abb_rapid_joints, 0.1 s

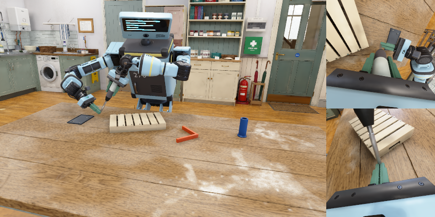R joints 84 56 -69 98 117 -56 111, 499 -180 61, -1 78 -62, 100 1 0, 1. L joints 113 13 -79 91 91 -70 77, 500 -92 190, 0 -51 -86, 1 -86 51, 35. Torso joints 376. Base. Camera 1623 489 491, -93 -22 -31, -24 97 2
T_ROB_R: MoveAbsJ [84.0,56.1,-69.1,97.7,117.2,-56.3,111.0], vmax, fine, tool0;
T_ROB_R: g_MoveTo 1.3;
T_ROB_L: MoveAbsJ [113.5,13.4,-78.8,90.8,91.3,-70.4,76.8], vmax, fine, tool0;
T_ROB_L: g_MoveTo 35.3;
Set_torso [376.2];
Set_base [0.0,0.0,0.0];

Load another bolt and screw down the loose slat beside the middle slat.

T_ROB_R: MoveAbsJ [84.0,56.0,-68.9,97.8,117.6,-56.3,110.8], vmax, fine, tool0;
T_ROB_R: g_MoveTo 0.0;
T_ROB_L: MoveAbsJ [113.5,13.6,-78.6,91.0,91.4,-70.3,76.7], vmax, fine, tool0;
T_ROB_L: g_MoveTo 25.4;
Set_base [0.1,0.1,0.0];
